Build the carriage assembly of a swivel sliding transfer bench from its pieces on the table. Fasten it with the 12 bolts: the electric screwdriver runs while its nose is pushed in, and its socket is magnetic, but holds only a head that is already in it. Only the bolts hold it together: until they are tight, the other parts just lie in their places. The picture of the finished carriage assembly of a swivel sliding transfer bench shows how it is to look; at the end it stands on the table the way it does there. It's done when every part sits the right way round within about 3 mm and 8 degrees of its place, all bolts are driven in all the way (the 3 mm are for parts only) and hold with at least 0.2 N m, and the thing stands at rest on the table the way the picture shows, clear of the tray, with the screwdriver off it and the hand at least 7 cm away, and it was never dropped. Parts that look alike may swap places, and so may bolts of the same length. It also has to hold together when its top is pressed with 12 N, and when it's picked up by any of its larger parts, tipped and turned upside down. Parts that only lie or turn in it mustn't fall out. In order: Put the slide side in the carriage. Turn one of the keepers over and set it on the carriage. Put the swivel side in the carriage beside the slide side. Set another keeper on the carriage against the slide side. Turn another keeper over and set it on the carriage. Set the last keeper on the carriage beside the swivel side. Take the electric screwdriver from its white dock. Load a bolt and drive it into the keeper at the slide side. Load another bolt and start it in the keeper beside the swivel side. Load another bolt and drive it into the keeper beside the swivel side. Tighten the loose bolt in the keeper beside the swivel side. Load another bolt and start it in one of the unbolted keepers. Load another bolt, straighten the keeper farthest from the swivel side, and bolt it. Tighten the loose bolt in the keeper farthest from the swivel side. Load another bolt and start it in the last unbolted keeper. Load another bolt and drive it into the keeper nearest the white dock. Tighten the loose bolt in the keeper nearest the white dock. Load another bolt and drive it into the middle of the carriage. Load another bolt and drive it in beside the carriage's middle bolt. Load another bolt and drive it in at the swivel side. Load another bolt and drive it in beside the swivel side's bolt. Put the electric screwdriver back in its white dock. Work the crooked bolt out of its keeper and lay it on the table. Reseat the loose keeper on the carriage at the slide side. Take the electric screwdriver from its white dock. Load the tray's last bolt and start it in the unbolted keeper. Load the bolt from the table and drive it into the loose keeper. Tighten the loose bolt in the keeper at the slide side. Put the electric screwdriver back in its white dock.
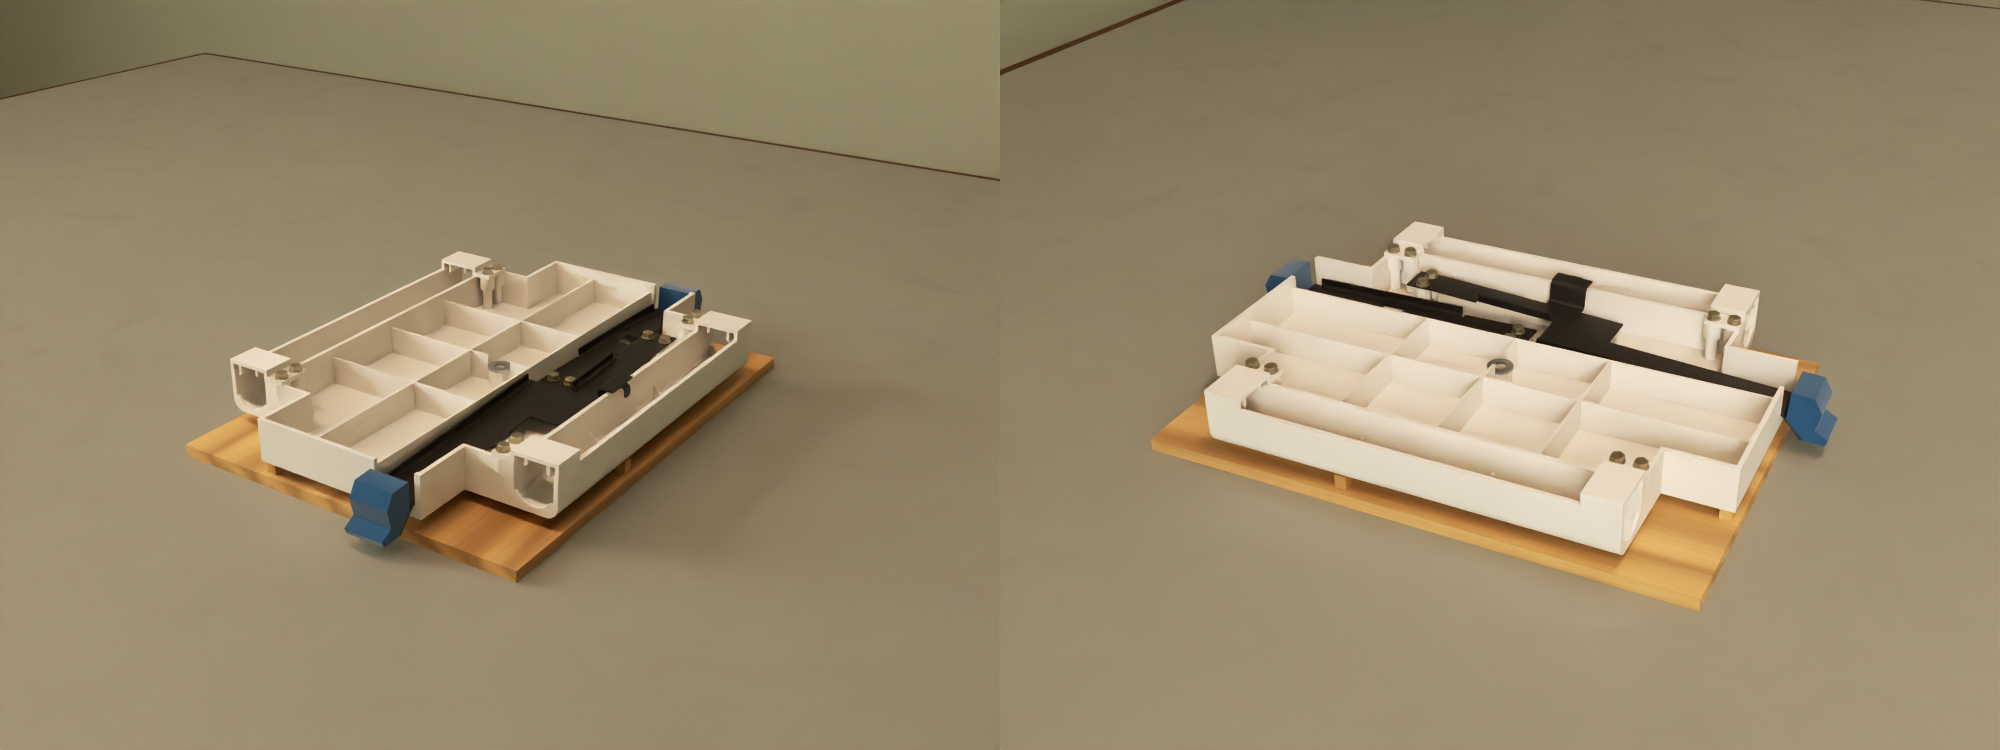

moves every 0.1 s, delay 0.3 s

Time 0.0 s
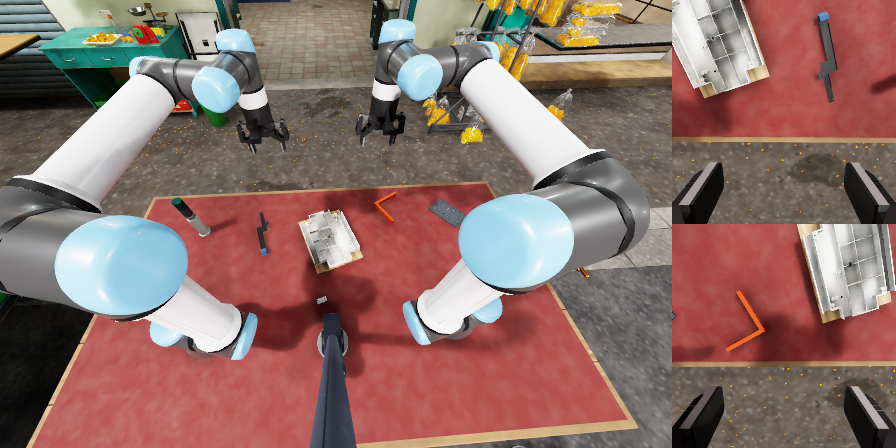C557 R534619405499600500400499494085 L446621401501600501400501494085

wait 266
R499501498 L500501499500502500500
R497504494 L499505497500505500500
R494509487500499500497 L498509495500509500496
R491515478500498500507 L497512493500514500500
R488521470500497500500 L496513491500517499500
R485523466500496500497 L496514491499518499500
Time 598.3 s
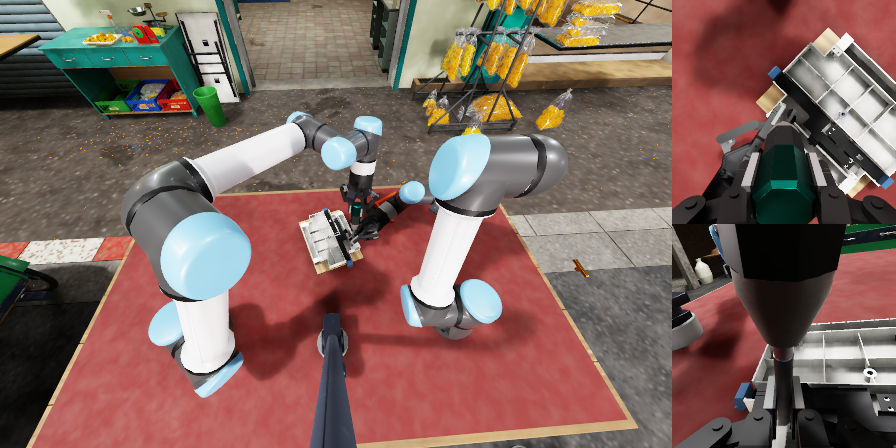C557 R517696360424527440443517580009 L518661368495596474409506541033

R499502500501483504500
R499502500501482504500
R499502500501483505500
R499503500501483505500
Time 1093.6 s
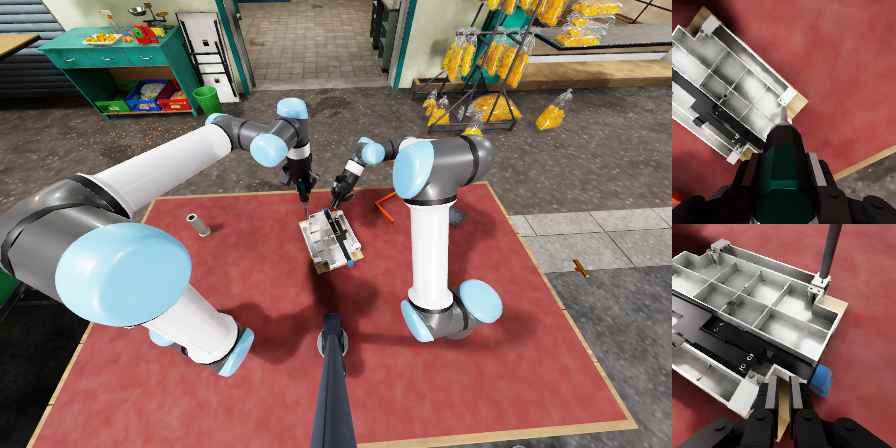C557 R499699407453565440422500562007 L470654388497600496411499545033

hold
hold
hold
hold
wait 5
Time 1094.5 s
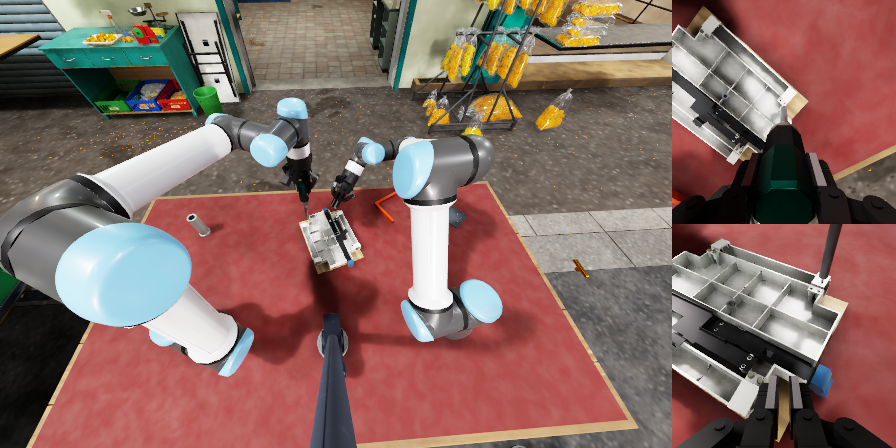C557 R499699407453565440422500562007 L470654388497600496411499545033

hold
R500501500 L500500500
R499507500 L500502499
R499513501 L499504499
R500518501 L499504499
R501520501 L499504499
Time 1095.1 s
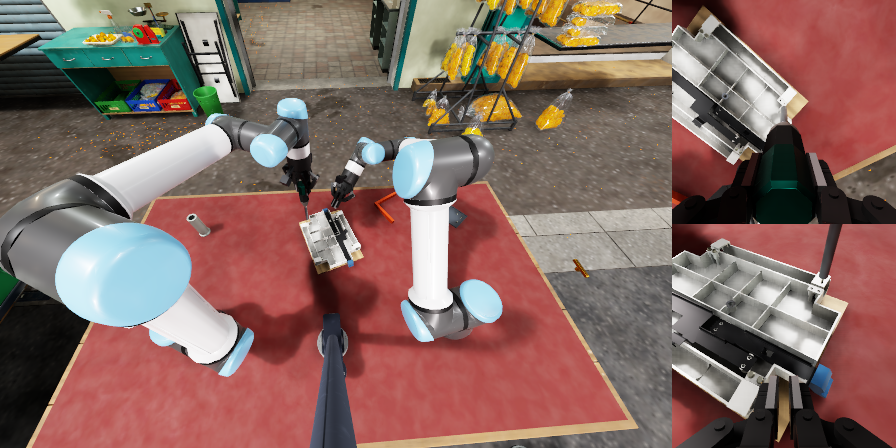C557 R499700407453565440422500562007 L470654388497600496411499545033

R501519500
R500512500500500500500
R500508500 L500499500
R500505500
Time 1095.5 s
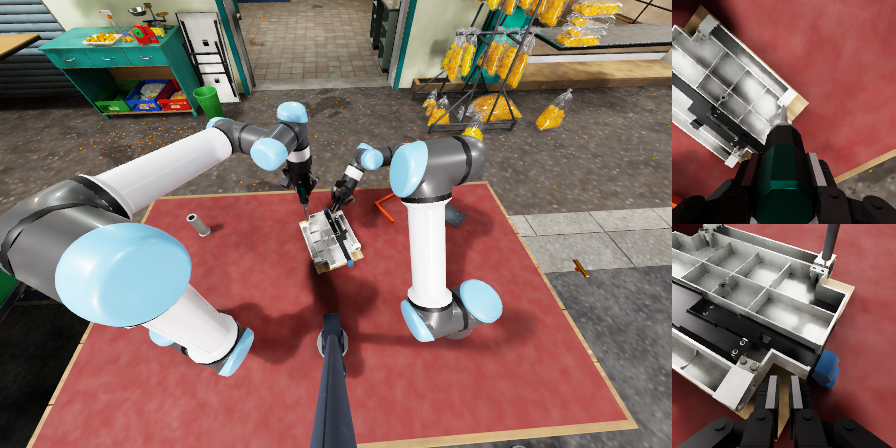C557 R499708407453565440422500562007 L470656388497600496411499545033

hold
R500504500500500500500
hold
hold
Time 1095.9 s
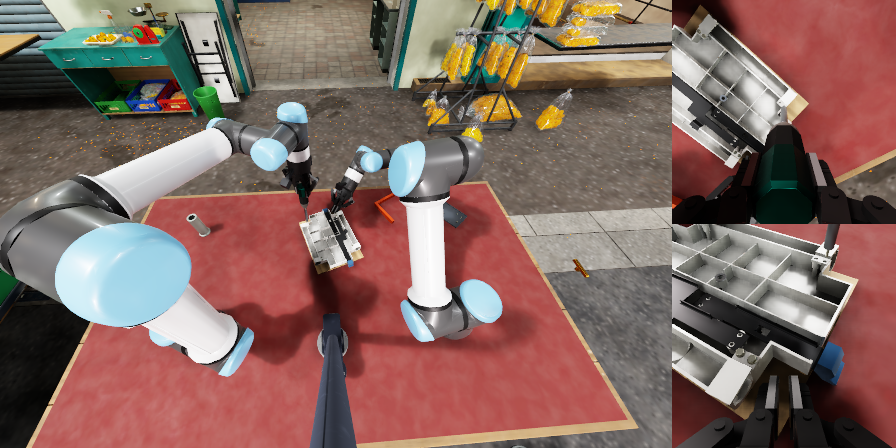C557 R499709407452564440422500562007 L470656388497600496411499545033

hold
hold
hold
hold
hold
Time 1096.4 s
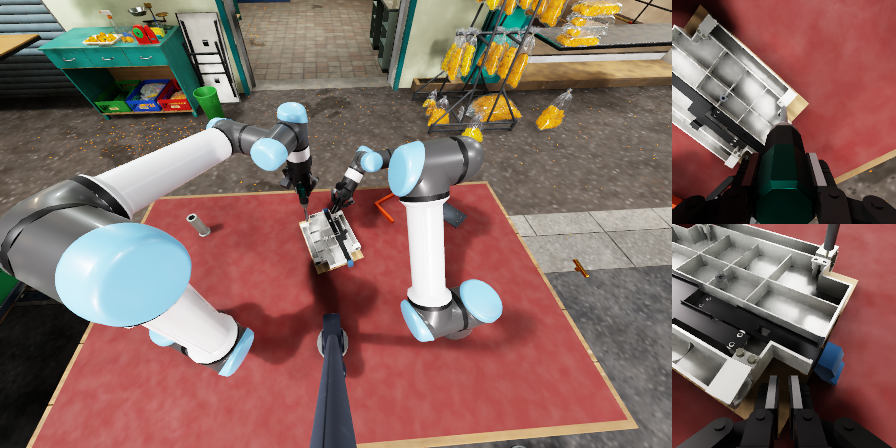C557 R499709407452564439421500562007 L470656388497600496411499545033

hold
hold
hold
hold
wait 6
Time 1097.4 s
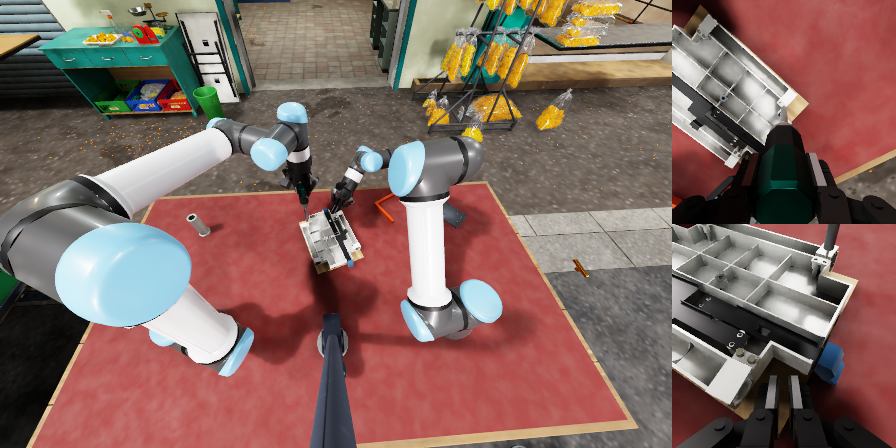C557 R499709407452564439421500562007 L470656388497600496411499545033

hold
hold
hold
hold
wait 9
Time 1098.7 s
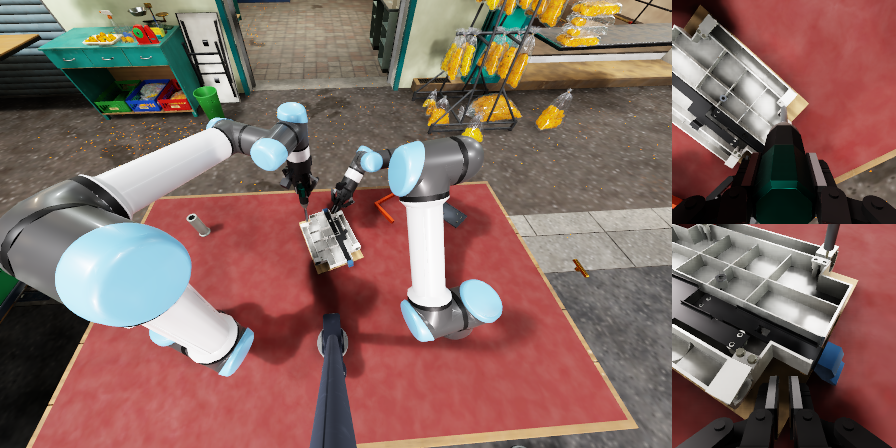C557 R499709407452564439421500562007 L470656388497600496411499545033

hold
hold
hold
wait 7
L500500499
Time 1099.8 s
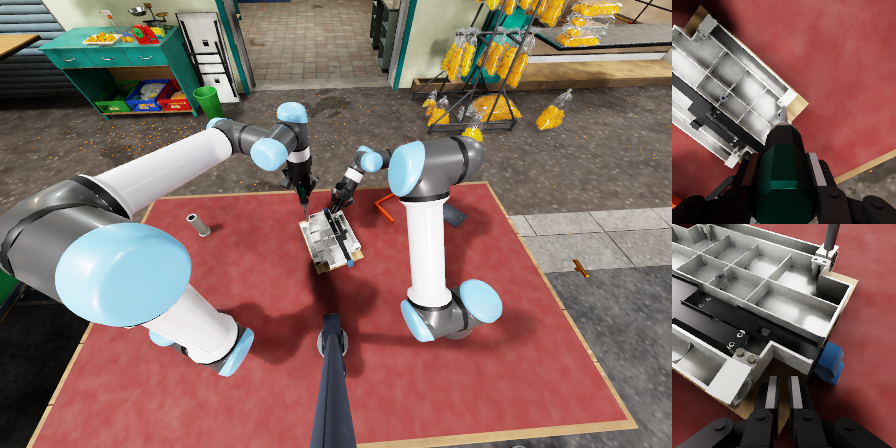C557 R499709407452564439421500562007 L470656388497600496411499545033

hold
L500500499
L500500500
L500501500
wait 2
